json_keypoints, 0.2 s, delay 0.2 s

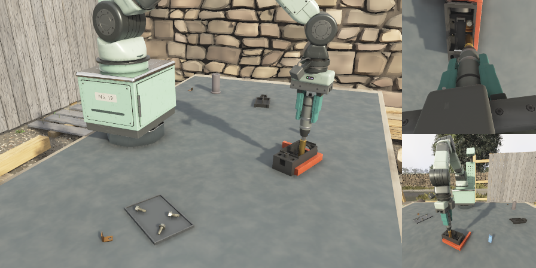R 559 -22 155, -3 1 -100, 99 -17 -3, 30. Camera 638 -919 476, -36 84 -40, 92 39 -1
{"arm": {"points": [562.3, -22.7, 275.3, 534.5, -17.4, 156.0, 583.8, -25.9, 154.6]}}

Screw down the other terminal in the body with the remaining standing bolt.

{"arm": {"points": [562.1, -23.7, 269.6, 544.0, -21.6, 149.3, 583.5, -28.4, 149.9]}}
